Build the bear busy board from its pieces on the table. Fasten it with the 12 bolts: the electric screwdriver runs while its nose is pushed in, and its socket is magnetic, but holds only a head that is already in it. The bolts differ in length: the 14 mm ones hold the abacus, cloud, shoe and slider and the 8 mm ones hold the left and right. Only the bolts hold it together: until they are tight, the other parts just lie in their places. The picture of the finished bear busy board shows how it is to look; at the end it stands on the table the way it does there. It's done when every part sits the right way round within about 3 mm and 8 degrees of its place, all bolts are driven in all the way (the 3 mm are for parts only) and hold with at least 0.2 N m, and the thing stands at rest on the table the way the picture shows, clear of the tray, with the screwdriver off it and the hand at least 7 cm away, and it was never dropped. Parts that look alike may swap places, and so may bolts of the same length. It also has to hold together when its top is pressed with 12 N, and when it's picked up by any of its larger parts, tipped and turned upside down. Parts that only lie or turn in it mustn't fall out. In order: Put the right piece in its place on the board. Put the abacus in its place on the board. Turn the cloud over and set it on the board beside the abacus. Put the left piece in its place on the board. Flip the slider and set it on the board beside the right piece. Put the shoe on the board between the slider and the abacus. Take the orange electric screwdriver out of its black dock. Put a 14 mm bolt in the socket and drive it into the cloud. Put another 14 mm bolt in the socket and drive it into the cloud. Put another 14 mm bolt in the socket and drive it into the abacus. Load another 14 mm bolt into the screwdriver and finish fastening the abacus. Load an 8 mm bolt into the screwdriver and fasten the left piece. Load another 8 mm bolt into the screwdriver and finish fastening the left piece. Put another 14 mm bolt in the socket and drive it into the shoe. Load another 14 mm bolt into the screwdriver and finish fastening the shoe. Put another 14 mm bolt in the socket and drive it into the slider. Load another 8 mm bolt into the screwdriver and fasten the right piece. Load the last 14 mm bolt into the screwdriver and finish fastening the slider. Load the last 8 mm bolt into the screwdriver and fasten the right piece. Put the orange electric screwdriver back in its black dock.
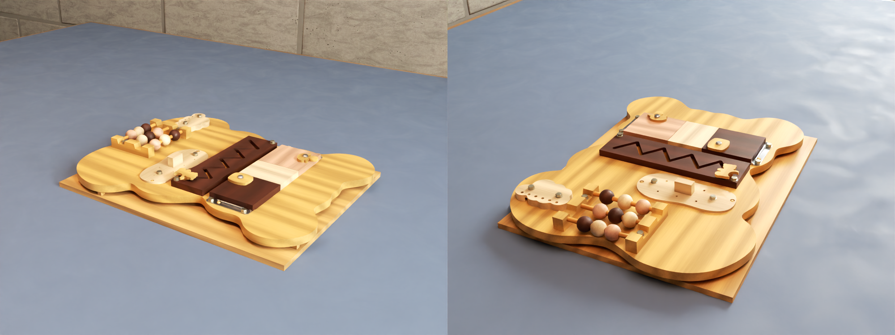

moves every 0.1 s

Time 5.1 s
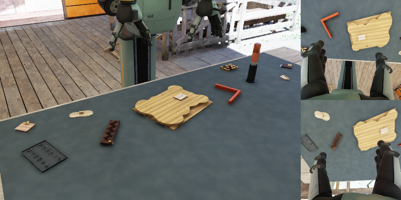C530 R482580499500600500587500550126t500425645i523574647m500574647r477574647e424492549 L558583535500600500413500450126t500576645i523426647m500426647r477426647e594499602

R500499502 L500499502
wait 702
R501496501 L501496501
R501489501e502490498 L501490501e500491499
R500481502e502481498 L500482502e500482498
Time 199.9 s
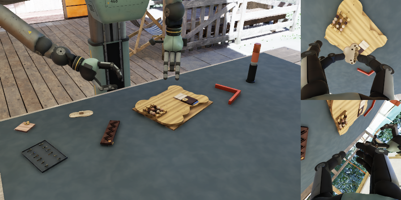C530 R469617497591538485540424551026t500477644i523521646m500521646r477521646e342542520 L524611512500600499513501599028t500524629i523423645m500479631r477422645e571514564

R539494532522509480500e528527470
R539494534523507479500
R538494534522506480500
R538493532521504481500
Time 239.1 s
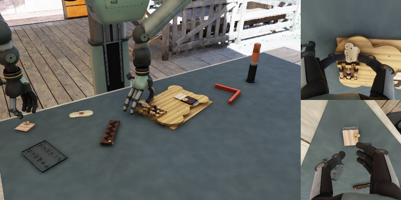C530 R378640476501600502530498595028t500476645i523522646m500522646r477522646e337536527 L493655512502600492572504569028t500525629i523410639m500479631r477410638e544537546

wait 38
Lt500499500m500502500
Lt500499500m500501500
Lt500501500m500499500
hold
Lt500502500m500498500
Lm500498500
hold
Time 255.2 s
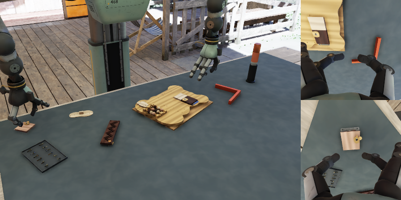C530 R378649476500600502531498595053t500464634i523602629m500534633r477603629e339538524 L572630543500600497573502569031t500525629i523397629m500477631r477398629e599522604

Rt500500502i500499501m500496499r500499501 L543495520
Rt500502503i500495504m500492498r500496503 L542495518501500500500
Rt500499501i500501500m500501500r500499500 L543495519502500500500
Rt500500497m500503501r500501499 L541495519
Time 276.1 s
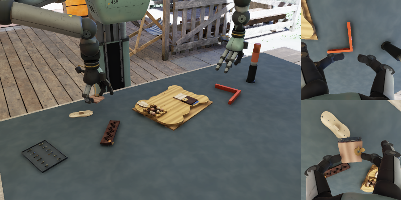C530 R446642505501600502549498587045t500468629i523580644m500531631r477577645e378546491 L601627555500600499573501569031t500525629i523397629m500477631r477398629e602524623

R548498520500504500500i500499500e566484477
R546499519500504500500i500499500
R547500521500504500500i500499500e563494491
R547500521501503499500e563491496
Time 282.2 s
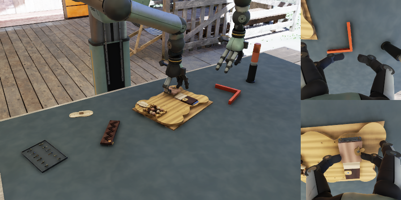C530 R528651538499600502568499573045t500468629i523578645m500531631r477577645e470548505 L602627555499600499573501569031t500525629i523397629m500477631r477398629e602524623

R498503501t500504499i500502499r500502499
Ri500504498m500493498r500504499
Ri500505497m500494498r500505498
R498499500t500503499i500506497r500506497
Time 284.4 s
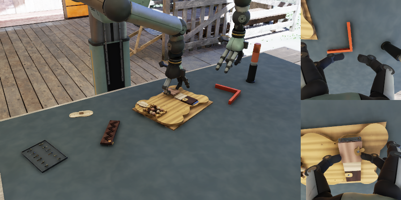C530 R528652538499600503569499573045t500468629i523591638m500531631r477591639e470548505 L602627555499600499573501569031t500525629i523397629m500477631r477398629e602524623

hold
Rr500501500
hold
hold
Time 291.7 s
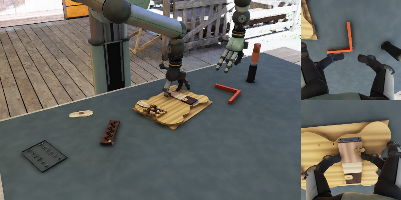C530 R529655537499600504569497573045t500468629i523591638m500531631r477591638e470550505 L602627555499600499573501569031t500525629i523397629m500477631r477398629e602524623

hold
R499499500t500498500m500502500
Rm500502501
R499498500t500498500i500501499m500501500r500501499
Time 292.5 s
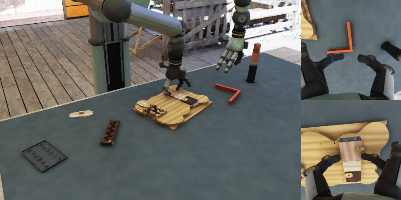C530 R529652537499600504569497573048t500466629i523598632m500532631r477599632e470549505 L602627555499600499573501569031t500525629i523397629m500477631r477398629e602524623

R499484500r500504497
R499479501e501485498
R499474500i500501499
R499473500e502476499
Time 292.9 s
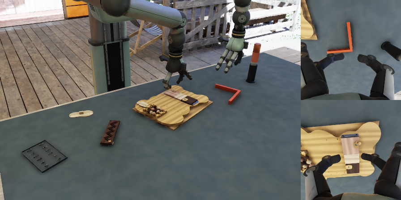C530 R529643537499600504569497573047t500467629i523602630m500532631r477603629e469543503 L602627555499600499573501569031t500525629i523397629m500477631r477398629e602524623

R499479500e503476501
R499486501 Le499501497
R499493501e502495501
Le500504499
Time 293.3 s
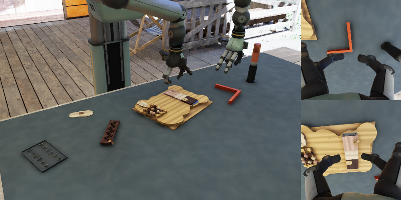C530 R529637537499600504569497573047t500467628i523603629m500532631r477603629e469537503 L602627555499600499573501569031t500525629i523397629m500477631r477398629e602523622

hold
hold
hold
hold
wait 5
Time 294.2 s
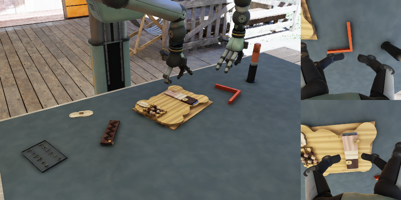C530 R529638537499600504569497573047t500467628i523603629m500532631r477603629e470536503 L602627555499600499573501569031t500525629i523397629m500477631r477398629e602524623

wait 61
R497499498t500501501m500499500
R490499492500503500500i500498501m500497499r500499501
R482500483499507500500i500495505r500497503
R474501473499510500500t500501500i500494505m500497499r500496504
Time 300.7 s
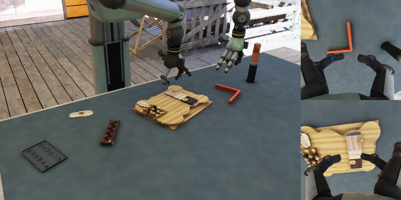C530 R525638533499600504572498569045t500468629i523601630m500530630r477602630e466536500 L602627555499600499573501569031t500525629i523397629m500477631r477398629e602524623

R469501467499512500500t500501499i500495504r500495504e469498479
R467501465499513500500i500504497m500501501r500502498 Le499500497
R466500465499513500500e465498481
R465500465498513500500r500504496 Le500503499
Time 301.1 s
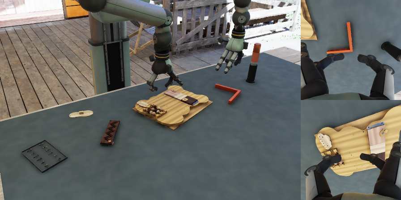C530 R511639518500600503584499554043t500468628i523601630m500529630r477598633e450536491 L601627555499600500573501569031t500525629i523397629m500477631r477398629e602523622

R466498465498513500500t500499500r500504496
R465502465499513501500r500504496e463499487
R468499463499513500500r500502498 Le499499497
R467500465499514500500
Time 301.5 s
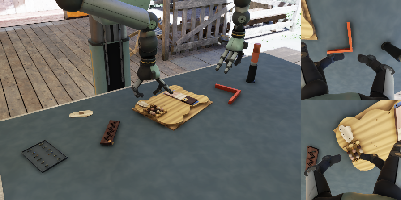C530 R497639503500600500593500536044t500468628i523602630m500530631r477597634e433535485 L602627555499600500572501569031t500525629i523397629m500477631r477398629e602525623

R468499466498513500500
R467502468498513500500
R468502467498513499500
R468503467499513499500
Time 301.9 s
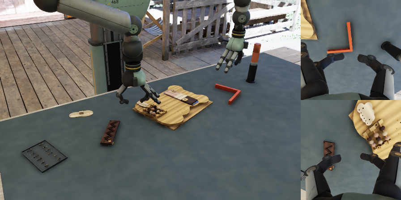C530 R483639488501600498599500517044t500468628i523602630m500530631r477596635e417535483 L602627555500600499573501569031t500525629i523397629m500477631r477398629e602524623

R468503467499513500500e471499500
R469501467499513500500 Le500501496
R471501467498512499500
R477507473498510499500
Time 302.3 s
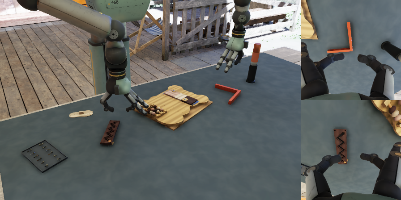C530 R470640473501600496600499497044t500468628i523602630m500530631r477596635e404533483 L602626555500600499573501569031t500525629i523397629m500477631r477398629e602524623

R482517482499507500500
R492518490
R496517497
R499509500500500500500
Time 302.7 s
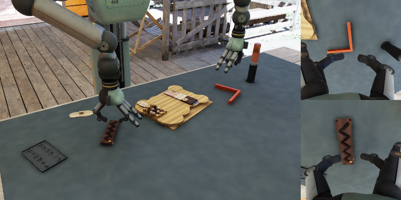C530 R465648468501600496600499491044t500468628i523602630m500530631r477596635e402538484 L601627555500600499573501569031t500525629i523397629m500477631r477398629e602524623

hold
hold
hold
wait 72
R499500501
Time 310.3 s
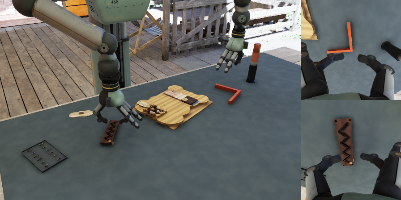C530 R465649468501600496600499491044t500468628i523602630m500530631r477596635e402538484 L601627555500600499573501569031t500525629i523397629m500477631r477398629e602524623

R495506501500501500500
R489512501
R489514501500501499500
R493514500
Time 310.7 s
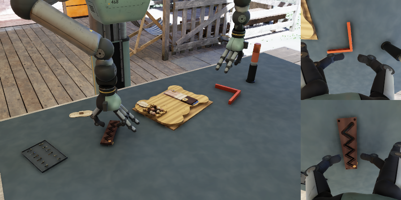C530 R461654468501600496599498489044t500468628i523602630m500530631r477596635e400541484 L601627555500600499573501569031t500525629i523397629m500477631r477398629e602524623

R497513500
R499512501500500500500
R499510501
R499507501
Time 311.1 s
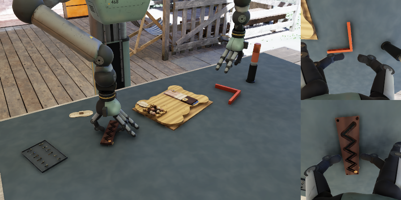C530 R461659468501600496599498489044t500468628i523602630m500530631r477596635e401544484 L602627555500600499573501569031t500525629i523397629m500477631r477398629e602524623

R498504501
hold
hold
Rt500503501m500499500r500507494
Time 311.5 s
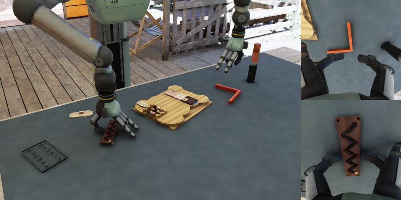C530 R461660468501600496599498489044t500468628i523602630m500530631r477596635e401544484 L601627555500600499573501569031t500525629i523397629m500477631r477398629e602524623

Rt500506501m500495500
Rt500507501
Rm500495500
Rt500500499m500498499
Rt500502498i500499501m500494497r500501499
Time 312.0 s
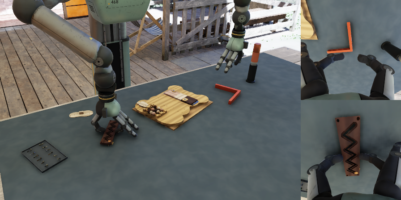C530 R461659468501600496599498489037t500472630i523602630m500527631r477600631e401544484 L601627555500600499573501569031t500525629i523397629m500477631r477398629e602524623

Ri500498502m500493497r500499500
Rt500503499m500494498r500499501
Ri500498502
Rm500496499r500501499
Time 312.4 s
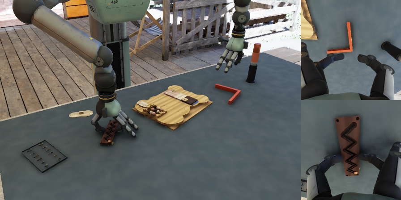C530 R461659468501600496599498489036t500472629i523600632m500525630r477598633e401544484 L602627555500600499573501569031t500525629i523397629m500477631r477398629e602524623

hold
Ri500499501
Rt500503499r500499501
Rt500504499r500497502
Rr500498502
Rr500499500
Rr500499500
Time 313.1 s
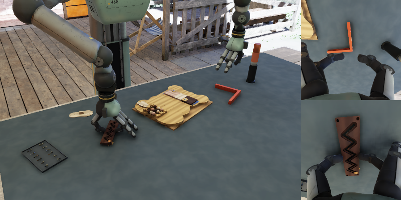C530 R461659468501600496599498489035t500472629i523599633m500525630r477597634e401544484 L601627555500600499573501569031t500525629i523397629m500477631r477398629e602524623

Rr500501499
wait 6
Rm500495500
hold
hold
hold
Rt500502499m500497499r500502498
Rt500501500m500499500r500501499
Rt500499500m500501500r500501500
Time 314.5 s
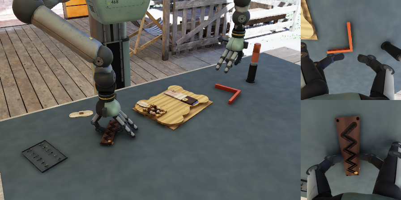C530 R461659468501600496599498489035t500472629i523599633m500525630r477594636e401544484 L601627555500600499573501569031t500525629i523397629m500477631r477398629e602524623

hold
Rt500498500m500502500
Rt500498500r500501500
Rt500496500m500504500r500501500
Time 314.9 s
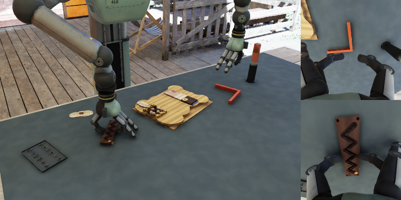C530 R461659468501600496599498489038t500471629i523599633m500527630r477596635e401544484 L601627555500600499573501569031t500525629i523397629m500477631r477398629e602524623

Rt500496500m500504500
Rt500497500
Rt500499500i500502498m500501500r500503497
Ri500503497r500505496
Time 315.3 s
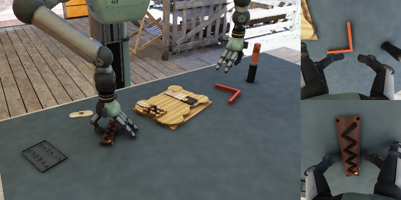C530 R461660468501600496599498489045t500468629i523599633m500531630r477596635e401544484 L601627555500600499573501569031t500525629i523397629m500477631r477398629e602524623

Ri500503497r500506495
R499500501i500504496r500505496
Ri500504496
Rt500504500m500498500r500502498
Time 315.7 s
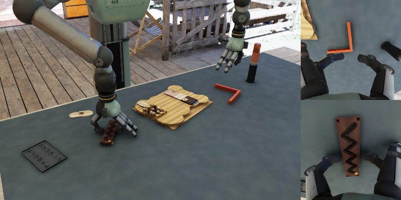C530 R461660468501600496599498489045t500468629i523598633m500530630r477602630e401545484 L601627555500600499573501569031t500525629i523397629m500477631r477398629e602524623

Rt500507500m500495500
Ri500505496r500501499
Rm500496500
Rt500501499i500504496m500496499r500501499
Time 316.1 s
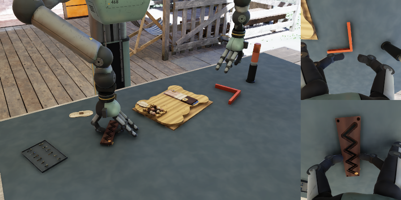C530 R461660468501600496599498489037t500473629i523600631m500528631r477601631e401545484 L601627555500600499573501569031t500525629i523397629m500477631r477398629e602524623

R500500500t500501499i500501499m500495498r500499500
Rt500502499i500499501m500494498r500499501
Rr500499501
Rt500503499
Ri500499500
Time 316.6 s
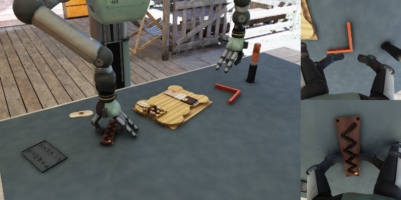C530 R461660468501600496599498489037t500472629i523599632m500526630r477599633e401545484 L601627555500600499573501569031t500525629i523397629m500477631r477398629e602524623

hold
Rr500499500
Ri500498502
hold
